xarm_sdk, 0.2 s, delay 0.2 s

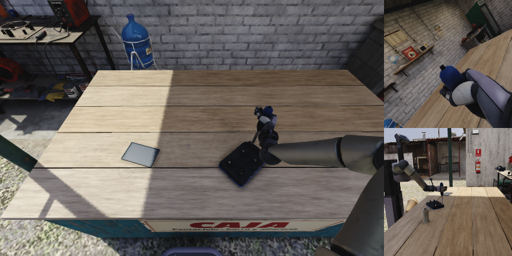R 611 -264 202, 88 47 1, 47 -88 -5, 0, tips 12 40 101, 17 38 103, 4 39 102, -10 39 100. Base. Head 0 50. Camera 129 -2 662, 64 0 -77, 0 -100 0
arm.set_servo_cartesian([611.0, -263.6, 201.6, -84.3, -86.9, -67.7])
arm.set_gripper_position(0)
arm.move_thumb(11.6, 39.8, 101.0)
arm.move_index(17.4, 37.8, 103.0)
arm.move_middle(3.7, 38.8, 102.2)
arm.move_ring(-10.0, 38.8, 99.8)
base.move(0.0, 0.0, 0.0)
head.move(0.0, 49.9)

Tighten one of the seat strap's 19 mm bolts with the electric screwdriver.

arm.set_servo_cartesian([609.4, -260.4, 202.8, -87.8, -87.0, -64.3])
arm.move_thumb(23.6, 62.9, 87.9)
arm.move_index(15.4, 14.6, 86.6)
arm.move_middle(4.1, 34.3, 99.4)
arm.move_ring(-9.9, 38.6, 99.8)
base.move(0.0, 0.1, 0.0)
